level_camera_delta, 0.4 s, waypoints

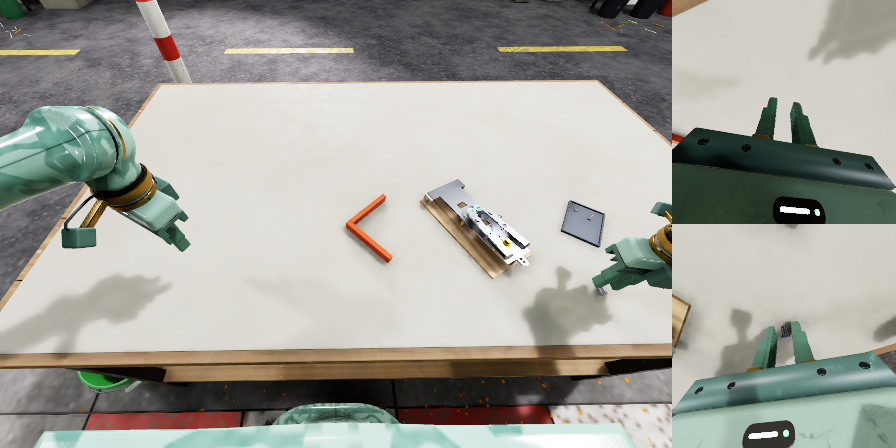R 538 495 212, 0 100 0, 98 0 -18, 21. L -284 403 252, 1 100 0, -87 1 49, 20. Base. Camera 524, 0 81 58, 100 0 0

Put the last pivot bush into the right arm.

R501516500500500500500 L500500500
